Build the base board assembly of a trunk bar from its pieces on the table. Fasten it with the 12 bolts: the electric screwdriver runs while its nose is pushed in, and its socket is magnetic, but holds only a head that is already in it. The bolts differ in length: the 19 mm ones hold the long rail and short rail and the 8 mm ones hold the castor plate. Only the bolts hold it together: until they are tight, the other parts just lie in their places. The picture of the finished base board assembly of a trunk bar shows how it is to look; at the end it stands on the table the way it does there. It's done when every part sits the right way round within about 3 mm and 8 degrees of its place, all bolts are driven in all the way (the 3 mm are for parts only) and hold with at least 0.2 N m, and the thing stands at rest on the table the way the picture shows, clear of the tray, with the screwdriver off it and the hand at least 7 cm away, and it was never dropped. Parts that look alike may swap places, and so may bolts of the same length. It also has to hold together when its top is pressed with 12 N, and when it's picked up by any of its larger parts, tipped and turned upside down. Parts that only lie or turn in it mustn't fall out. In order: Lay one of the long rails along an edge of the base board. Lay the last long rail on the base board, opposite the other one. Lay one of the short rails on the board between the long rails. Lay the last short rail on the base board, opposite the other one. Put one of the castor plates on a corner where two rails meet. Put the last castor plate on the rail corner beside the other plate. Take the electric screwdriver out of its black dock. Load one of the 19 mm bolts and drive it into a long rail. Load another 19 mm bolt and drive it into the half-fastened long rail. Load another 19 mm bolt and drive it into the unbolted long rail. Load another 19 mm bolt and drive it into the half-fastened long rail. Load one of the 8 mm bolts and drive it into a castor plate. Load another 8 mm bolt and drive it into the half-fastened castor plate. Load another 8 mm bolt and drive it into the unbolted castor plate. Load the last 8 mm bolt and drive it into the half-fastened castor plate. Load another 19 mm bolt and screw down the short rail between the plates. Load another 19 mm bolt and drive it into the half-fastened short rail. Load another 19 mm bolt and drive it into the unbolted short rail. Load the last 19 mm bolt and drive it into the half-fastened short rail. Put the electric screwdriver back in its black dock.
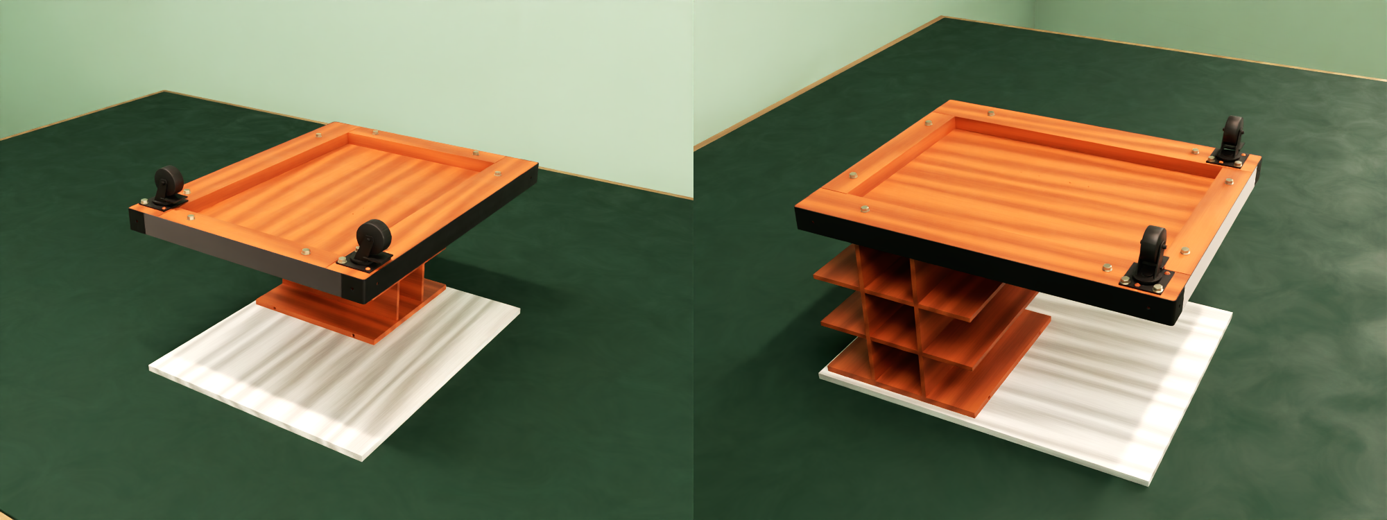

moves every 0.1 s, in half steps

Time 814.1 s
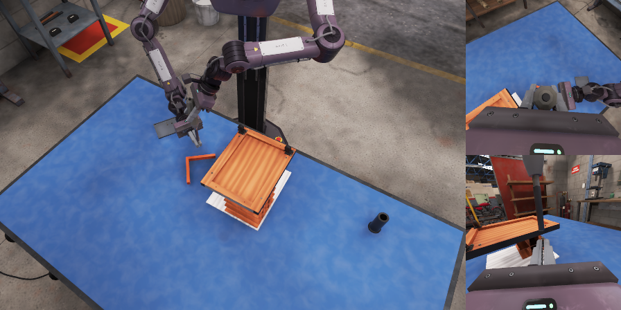C556 R450755435547507412412500453002e399686531 L446711434444581482470500596029e559657460

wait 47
L503498503
L503504503
L503512503
L501512502
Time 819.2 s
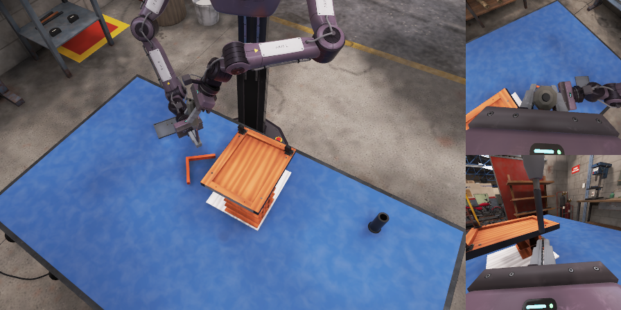C556 R451755435547507412412500453002e399686531 L446713434444581482470500596029e559657460

L501510502
L503506503
hold
L503498503
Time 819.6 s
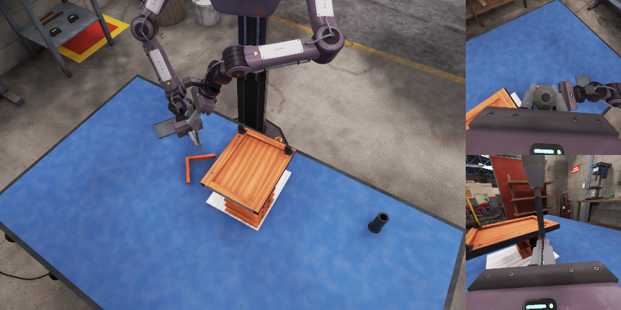C556 R451755435547507412412501453002e399686531 L446715434444581483470500596029e559658461

L503500503
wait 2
L503498503
hold
L504498501
